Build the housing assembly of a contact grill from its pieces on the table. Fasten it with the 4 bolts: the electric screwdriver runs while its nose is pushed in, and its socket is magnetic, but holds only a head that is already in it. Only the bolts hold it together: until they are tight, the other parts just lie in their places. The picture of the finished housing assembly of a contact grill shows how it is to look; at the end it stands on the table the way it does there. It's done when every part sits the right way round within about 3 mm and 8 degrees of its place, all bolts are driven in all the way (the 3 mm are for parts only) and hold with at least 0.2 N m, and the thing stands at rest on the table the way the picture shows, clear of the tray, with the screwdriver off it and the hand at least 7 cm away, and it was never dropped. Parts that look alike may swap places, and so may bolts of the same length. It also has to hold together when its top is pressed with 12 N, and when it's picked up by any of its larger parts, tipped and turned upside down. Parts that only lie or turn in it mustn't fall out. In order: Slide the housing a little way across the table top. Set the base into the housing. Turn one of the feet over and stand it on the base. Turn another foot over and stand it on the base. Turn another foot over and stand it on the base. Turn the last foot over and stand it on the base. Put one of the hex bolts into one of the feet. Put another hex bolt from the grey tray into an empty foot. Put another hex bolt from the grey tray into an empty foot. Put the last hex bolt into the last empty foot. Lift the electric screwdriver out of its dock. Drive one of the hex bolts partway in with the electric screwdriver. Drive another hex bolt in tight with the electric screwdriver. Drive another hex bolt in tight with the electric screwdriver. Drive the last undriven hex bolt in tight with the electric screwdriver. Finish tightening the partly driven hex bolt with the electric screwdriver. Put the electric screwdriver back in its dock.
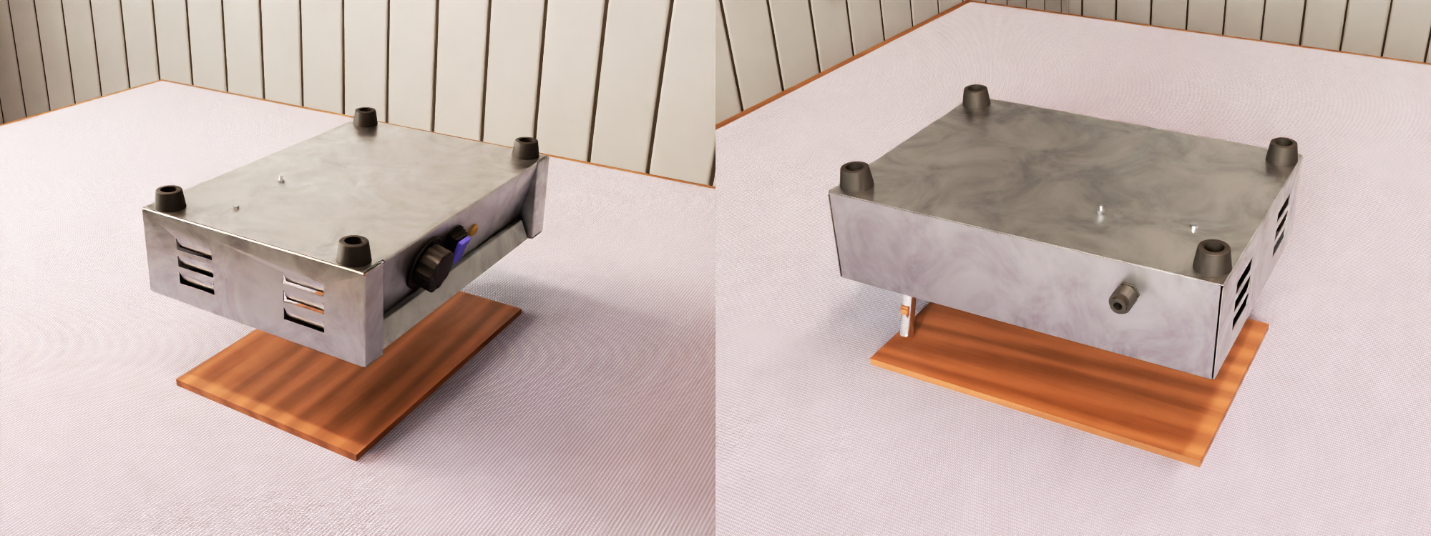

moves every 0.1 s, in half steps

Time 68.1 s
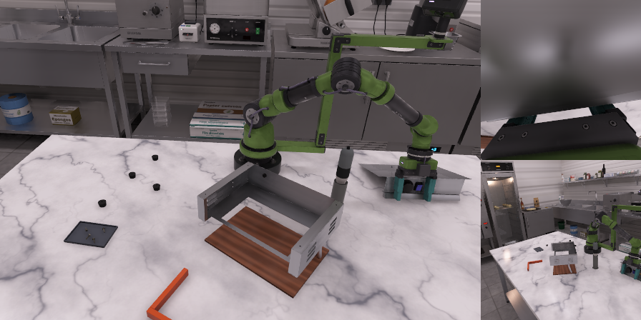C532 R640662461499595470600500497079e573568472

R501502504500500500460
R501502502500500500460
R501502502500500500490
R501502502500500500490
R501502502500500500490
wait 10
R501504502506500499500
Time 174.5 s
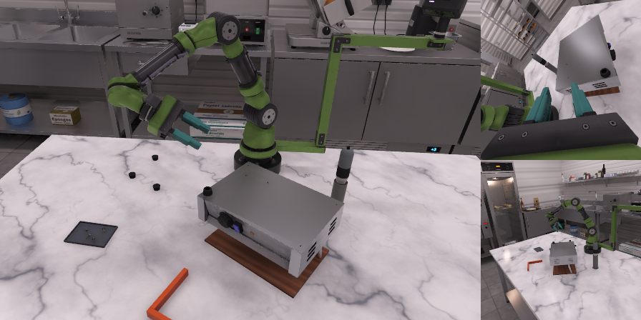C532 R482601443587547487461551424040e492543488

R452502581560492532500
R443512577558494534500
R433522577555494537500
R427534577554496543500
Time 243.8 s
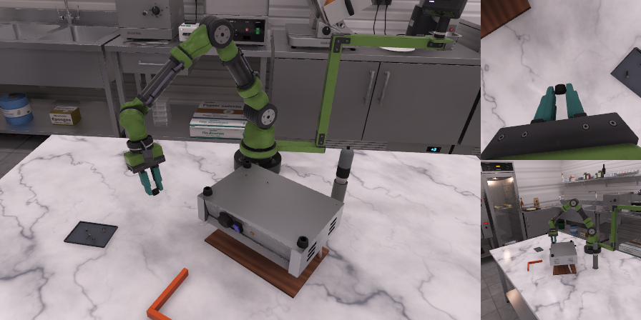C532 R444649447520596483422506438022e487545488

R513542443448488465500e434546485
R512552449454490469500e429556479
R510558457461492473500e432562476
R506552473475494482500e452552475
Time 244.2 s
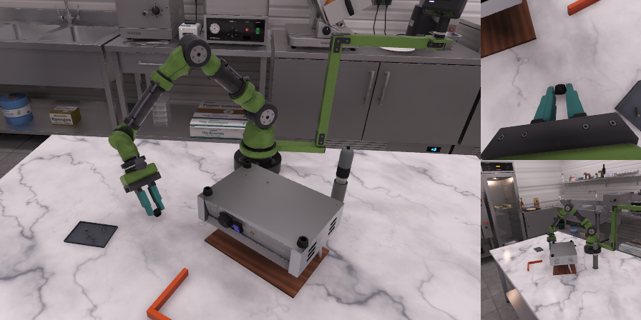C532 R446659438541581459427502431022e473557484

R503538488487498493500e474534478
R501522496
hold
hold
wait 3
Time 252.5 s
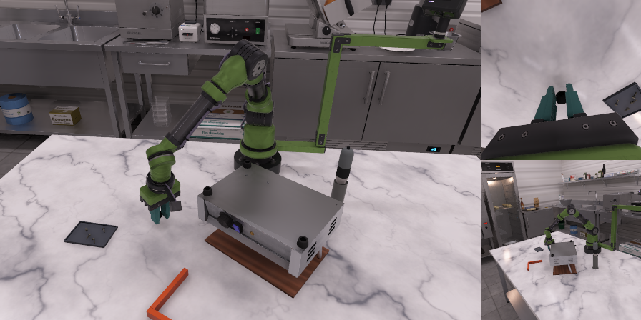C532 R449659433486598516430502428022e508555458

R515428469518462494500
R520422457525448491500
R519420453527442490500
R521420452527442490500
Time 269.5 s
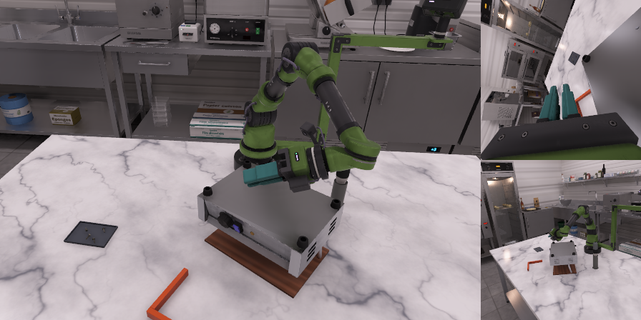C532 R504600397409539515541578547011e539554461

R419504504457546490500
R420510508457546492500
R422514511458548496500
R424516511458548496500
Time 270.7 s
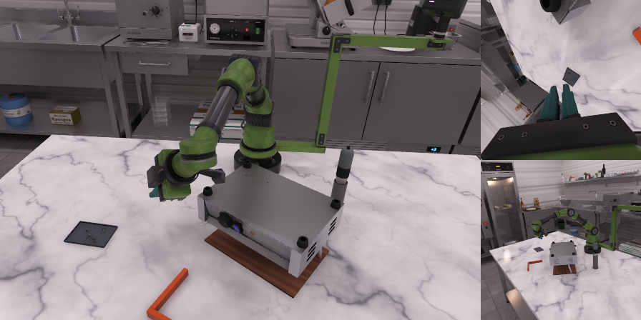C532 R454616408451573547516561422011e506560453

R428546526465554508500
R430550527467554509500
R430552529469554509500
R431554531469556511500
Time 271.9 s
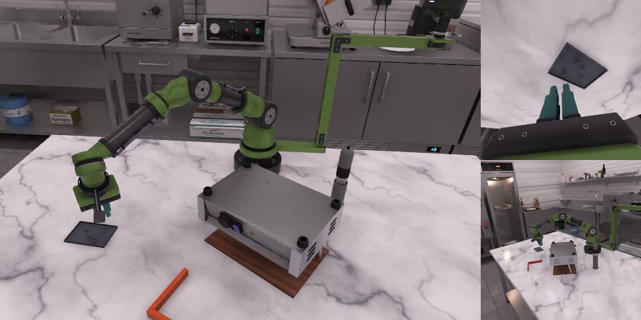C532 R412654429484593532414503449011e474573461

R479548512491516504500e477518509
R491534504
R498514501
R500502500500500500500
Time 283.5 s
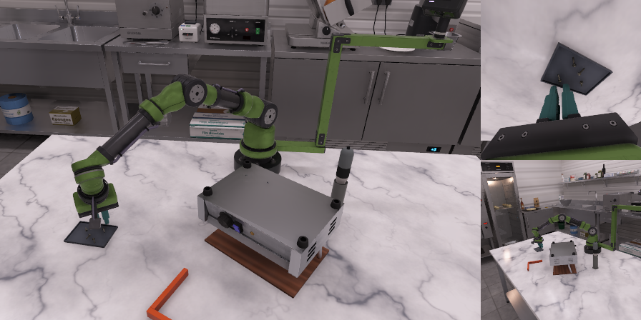C532 R410661430484594530412501452011e470576462

R499520498500494500500
R498516500
R500510500
hold
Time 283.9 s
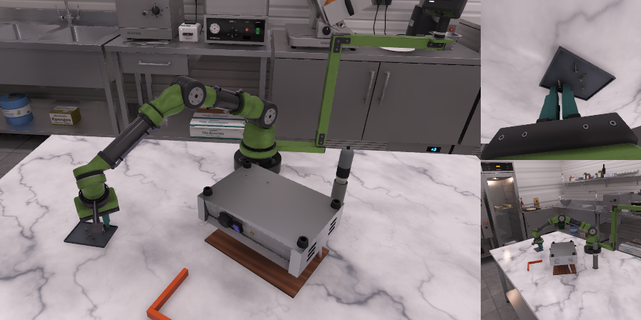C532 R409664430483594530413501450011e470578462

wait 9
R500502498
hold
hold
hold
R500502500
hold
hold
hold
hold
hold
hold
R500502500500500500489
hold
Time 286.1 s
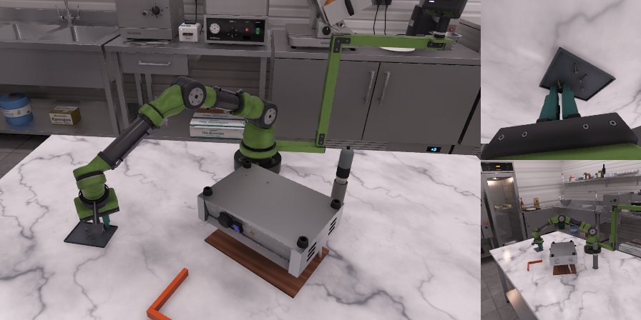C532 R410664429484594530413501450011e470578462

hold
hold
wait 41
R500486500
R504468501500504498500
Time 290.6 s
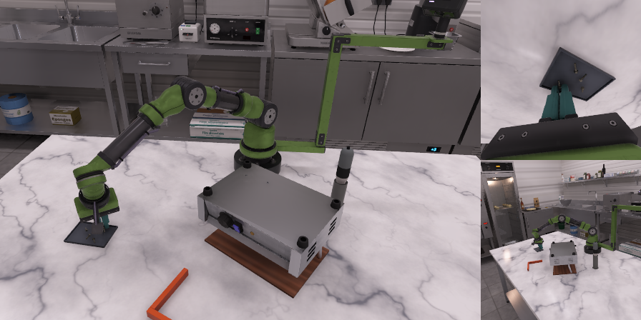C532 R410663429484594530413501450006e470577462

R527454506498518491500
R559450512496536483500
R581448515497548477500
R591448513498554473500e511460525
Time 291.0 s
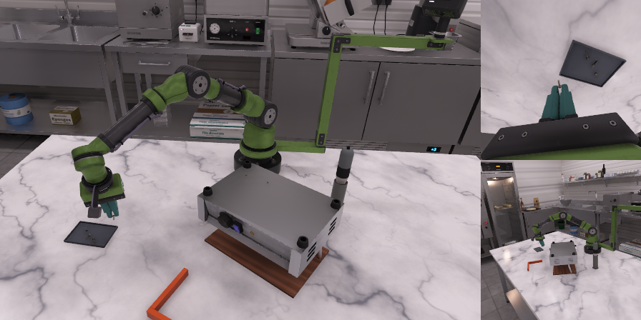C532 R421652431501595530404510472006e473570465

R593448513499558471500
R593448513501558469500
R590448511503558468500
R589450506505556468500
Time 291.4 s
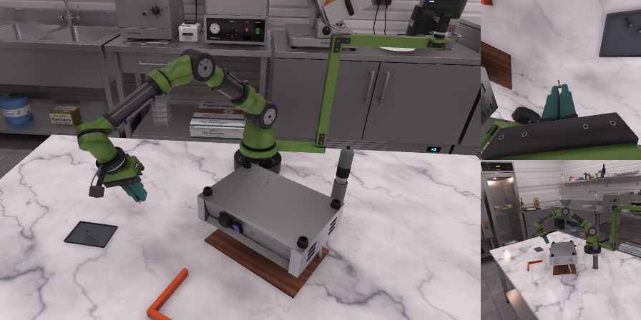C532 R441641434534592522406531515006e476562471

R586450501510556467500
R581450498512556466500
R577452495512554464500
R576452491512552464500e511478525
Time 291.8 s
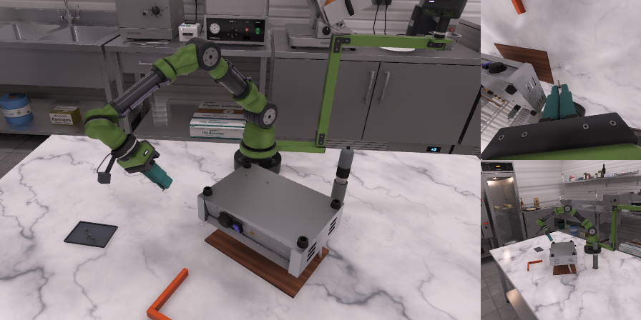C532 R459630433562578508431549553006e479556475

R571454488515552462500
R565454484517550461500
R558458481519548461500
R552462479519546461500
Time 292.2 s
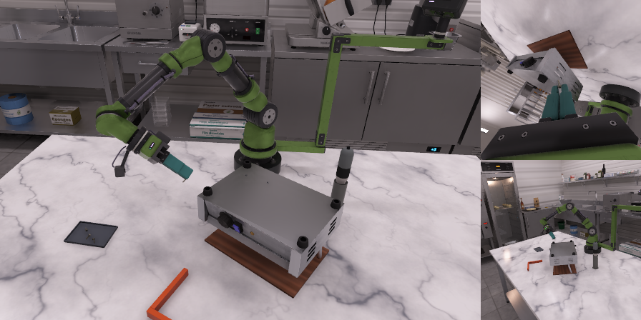C532 R474620430581558489472555579006e483552479

R544466477518544459500
R538470476518544457500
R532474477519542455500
R526478477519540453500
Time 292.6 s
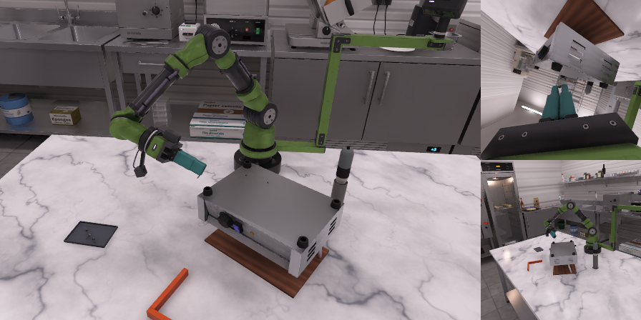C532 R482614425588536469512546588006e485550479

R517484479519538453500
R511488480518536451500
R506496483516534450500
R499504485516534450500
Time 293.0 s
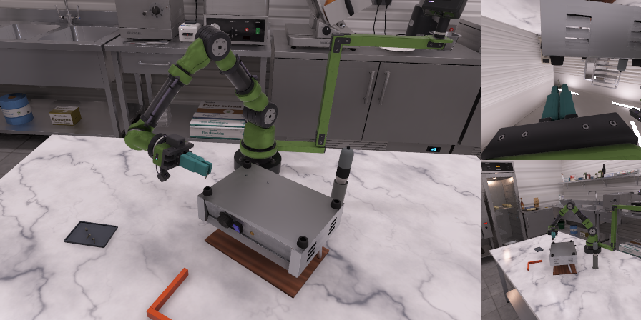C532 R486610420583506444554518582006e485550478

R497516487513526462500e484514490
R498524491507516477500
R499518496503508488500
hold
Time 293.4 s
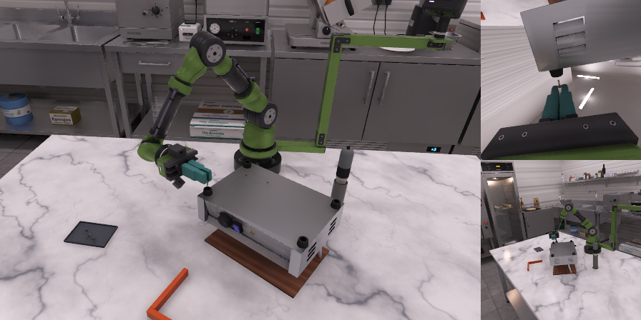C532 R485614418574493433567500574006e482554476

R502502500
hold
hold
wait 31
R500502500
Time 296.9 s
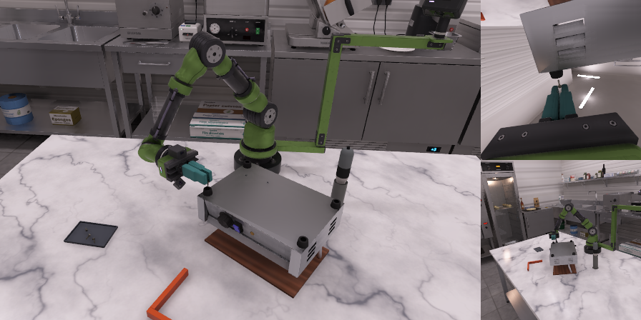C532 R485614418574493433567500574006e482554475

R498510500501500502500
R498520501501500504500
R500518500499500504500
R500512500
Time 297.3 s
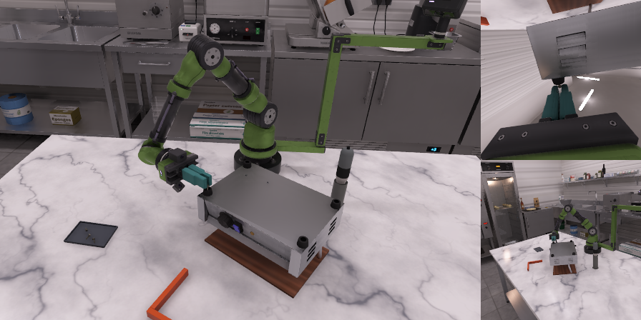C532 R485618418574495433567501574006e481555474

R500510500
R500508500
hold
R500502500
hold
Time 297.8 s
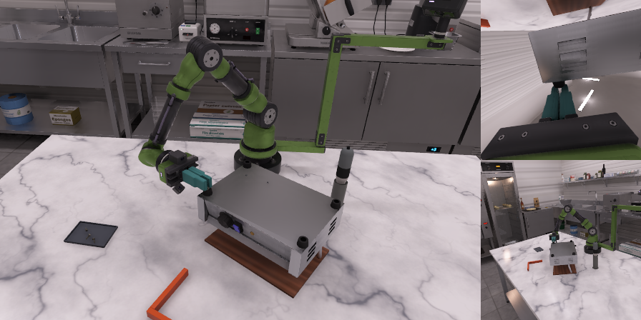C532 R485619418574495433567501574006e480556474

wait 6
R500500500500500500515
R500500500500500500506
hold
hold
hold
hold
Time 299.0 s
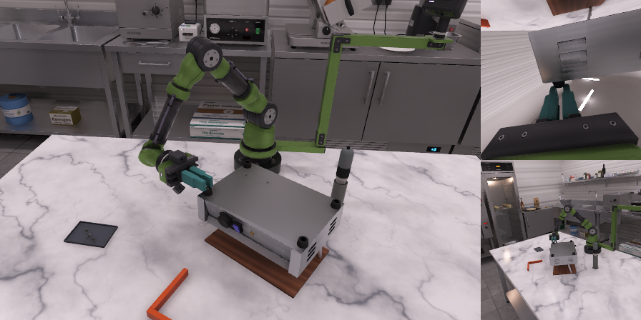C532 R485619418574495433567501574012e480556474

hold
hold
hold
hold
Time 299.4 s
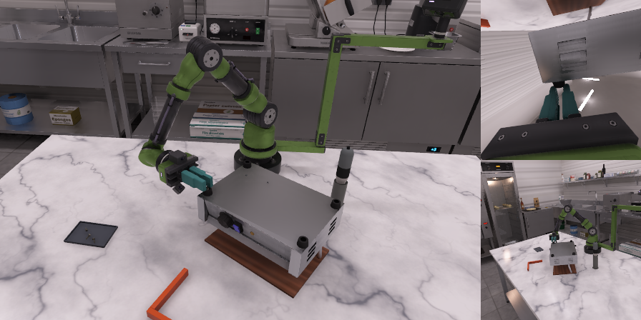C532 R485619418574495433567501574012e480556474

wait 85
R500488500
R502468500500498502500
R498470501496490518500
R488488506487478538503
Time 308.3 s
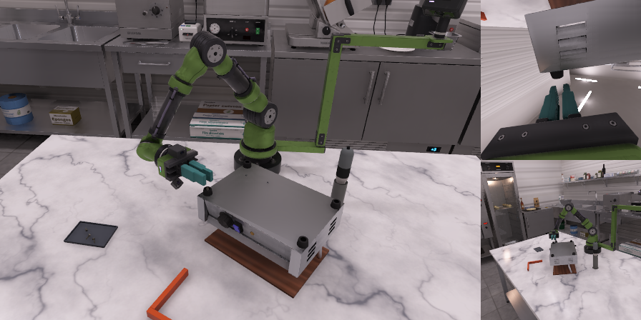C532 R485614419576498436564506576012e483553476

R482506508482470549500
R480520508482466551500
R475528509482464551500
R469532511482464551496
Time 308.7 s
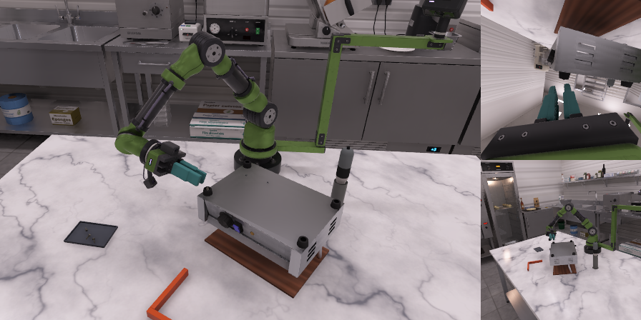C532 R480618420587523455535537586015e481554476

R464534514480462549500
R460536513481460545500
R454538512484458543506
R448540513484456543500
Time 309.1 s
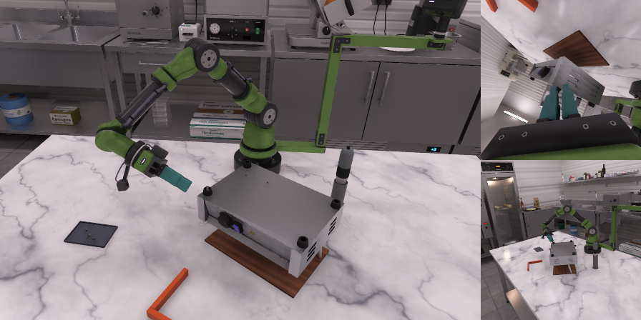C532 R471626423584549477491554583011e478558474

R443540514484454543500
R438540512484452542500
R434540509487450538500
R431540507489448537500
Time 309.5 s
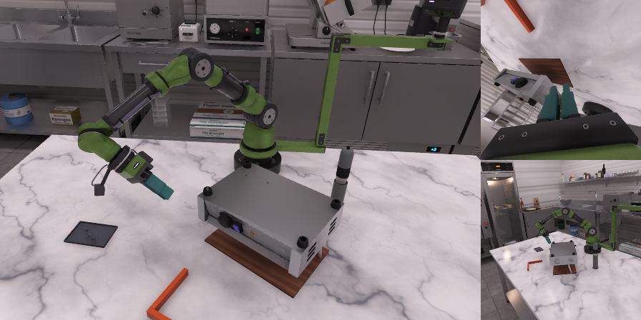C532 R457635426569572499445553564011e474563471

R428540502490448535500
R424538499492446535500
R422534498494444534500
R420534498497444532500
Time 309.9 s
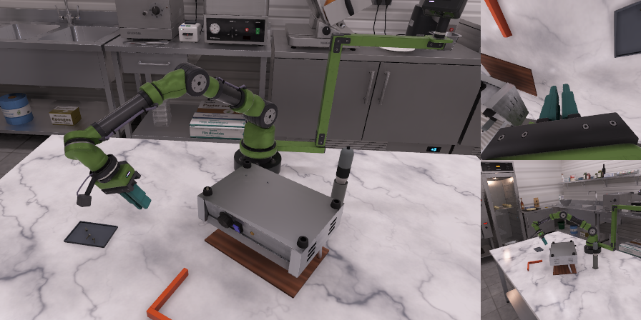C532 R440643426544588519412538530011e472571465

R421532494499444531500
R420528490501442529500
R421524488503442530500
R422522482506442528500
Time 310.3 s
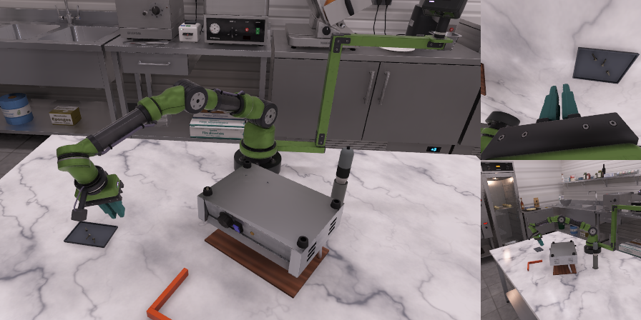C532 R423649424512594532402516489011e471580459

R425524479508444527500
R429530477511448525500
R447536482508460518500
R470538487504478511500
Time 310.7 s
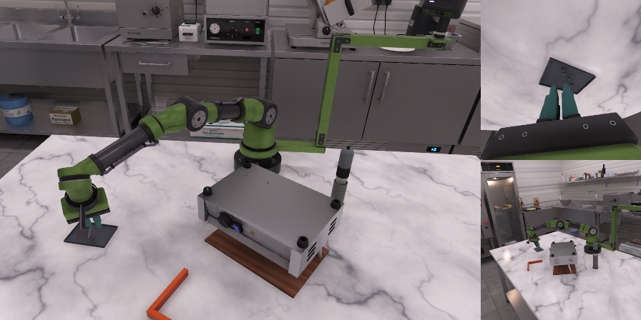C532 R408656420483591537412502453011e471590454

R487530495501492506500
hold
hold
hold
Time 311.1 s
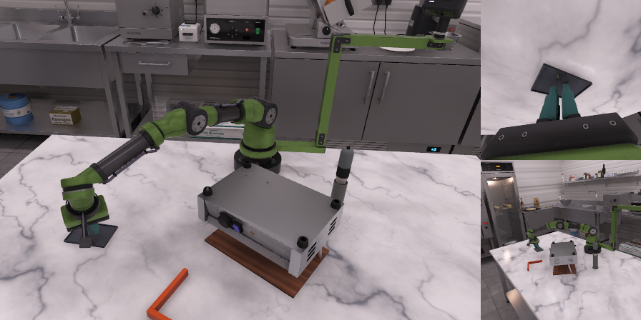C532 R406659419479590537414500450011e471592453

hold
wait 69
R500504500500498500500
R500512500
R502518500500498500500e493502504
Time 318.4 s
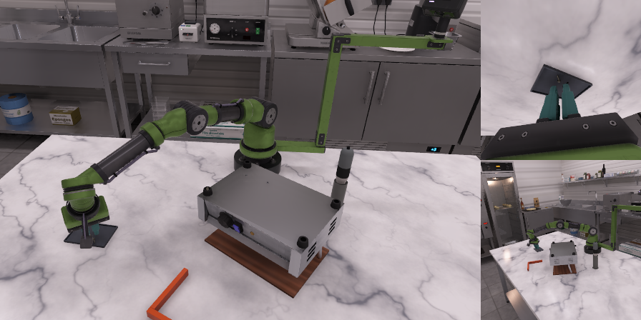C532 R406660419478590537414500449011e471592453

R500518500
R498512500
R500508498
hold
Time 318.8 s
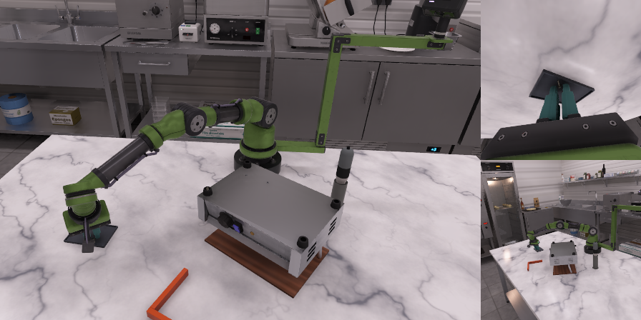C532 R406663419478590537414500449011e470593454

hold
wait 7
R500500502
hold
hold
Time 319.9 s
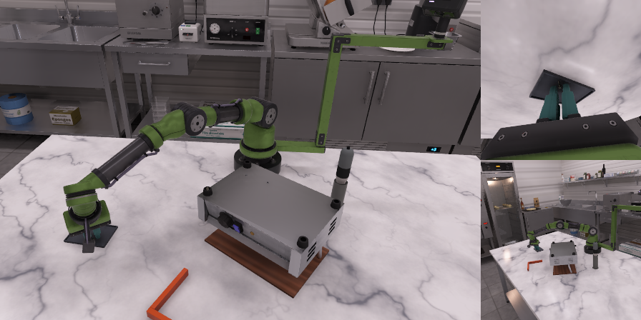C532 R406664420478590537414500449011e470592454

hold
hold
hold
hold
hold
hold
hold
hold
hold
R500500500500500500489
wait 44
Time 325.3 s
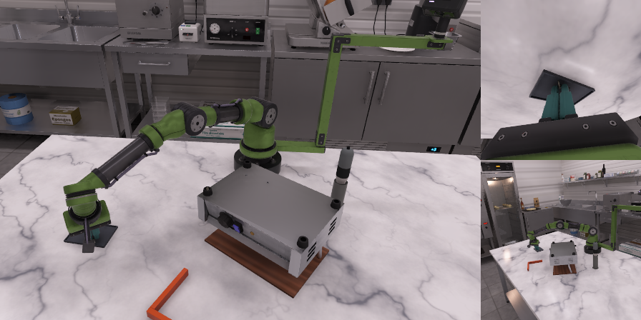C532 R406664420478590537414500449006e470592454

R498484501500498500500
R496462501500494502500
R483442502500480510500
R468432505500460518500
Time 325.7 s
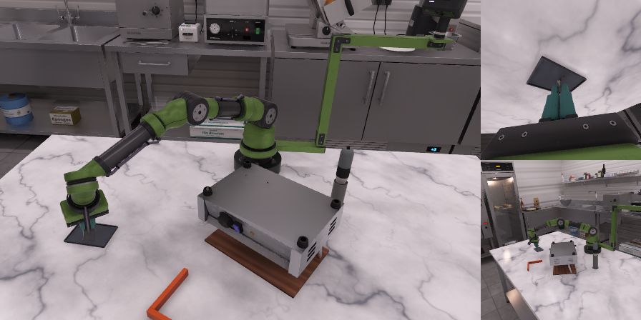C532 R403654420469589533421496439006e472586455

R458430503500448525500
R459432499500442529500
R467436490500438529500
R475438482498438526500
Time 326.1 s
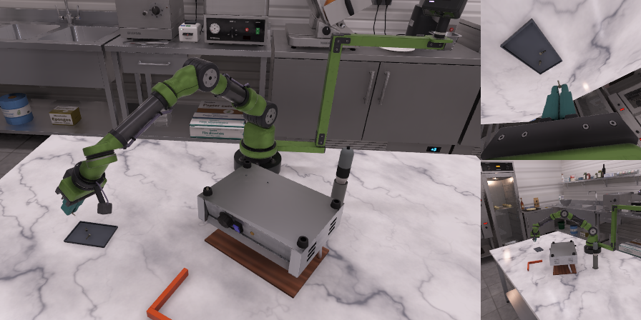C532 R395639419441580512459483411006e478566463

R485440474497438524500
R496444466497436522500
R509450461495436521500e518456547
R522454458494436519500
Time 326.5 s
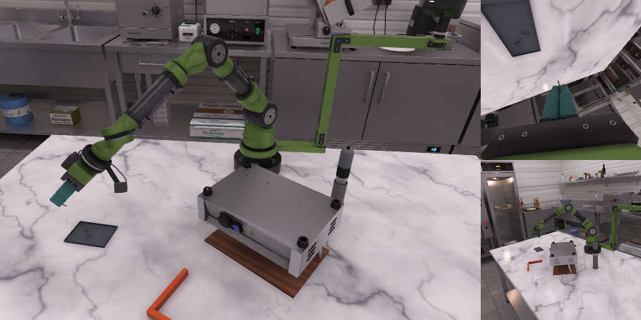C532 R396627411430568477509476403006e484554473

R537456457494436517500
R551460458494436517500
R562466463492434515500
R572470463491434514500e503478550
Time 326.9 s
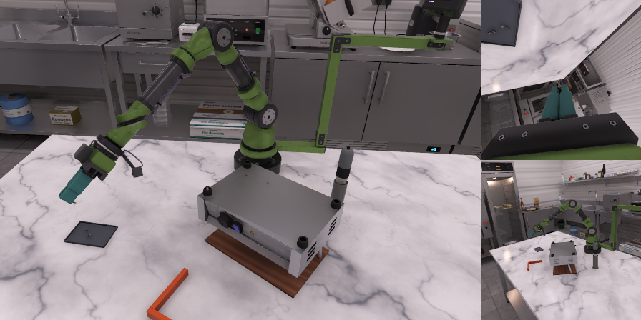C532 R407619403443558442556476421006e487547483

R583474470489434512500e515480532
R598480475488434507500e525482516
R606484487487434505500
R609486499486434507500e518488512
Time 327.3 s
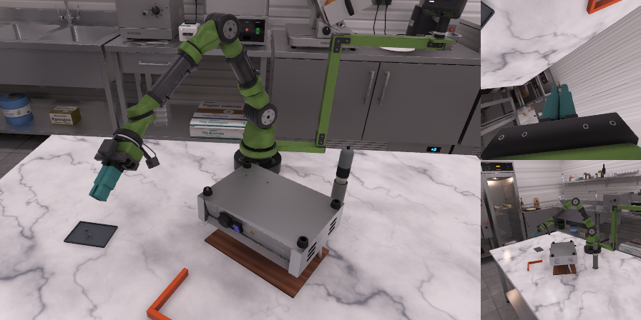C532 R429614399476548416589475461006e491543489

R613488510485434505500
R615490516485436503500e507496506
R613490526483438502500
R613490534482440500500e502500500
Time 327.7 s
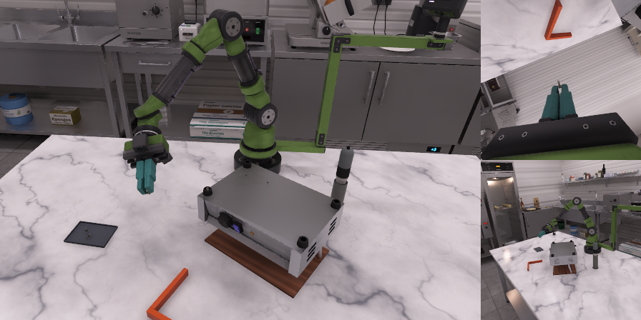C532 R455612404518537409597476510006e493541491

R609492544482442498500
R606494549482442498500e493504496
R602496556481444495500
R601498562479444495500e487508493
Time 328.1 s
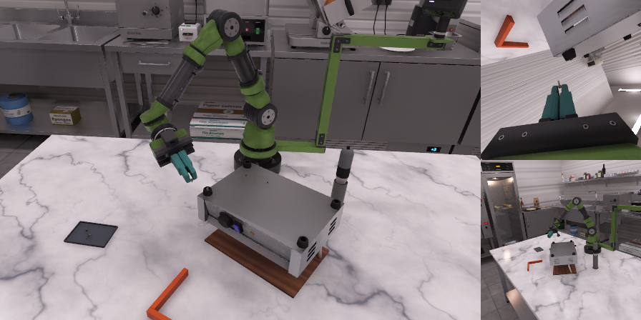C532 R479611415556523420583479552006e493542491

R593496569477444495500e487510485
R588496574477444493500
R582498581478446491500
R573500585476446490500e479514483
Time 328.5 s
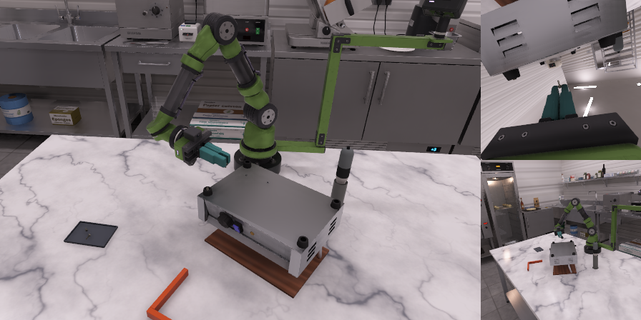C532 R496610430582510443557486581006e490543489

R565506585476448490500
R558512579478452491500
R543516561483464492500
R528522539491478496500
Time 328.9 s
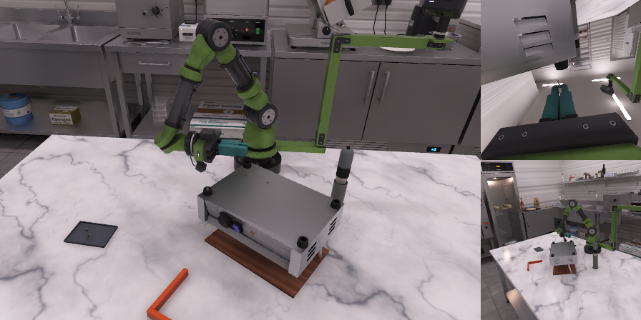C532 R510612448597496476524499597006e486547486

R514518520496488499500
R505508505498496500500
hold
hold
hold
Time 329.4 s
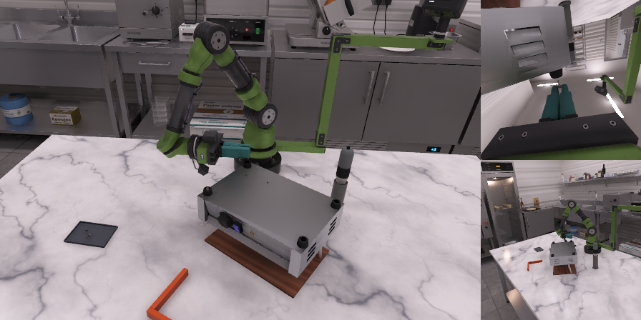C532 R511614450598495479521500598006e484548484

hold
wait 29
R500508500
R500520500
R498520500502500500500
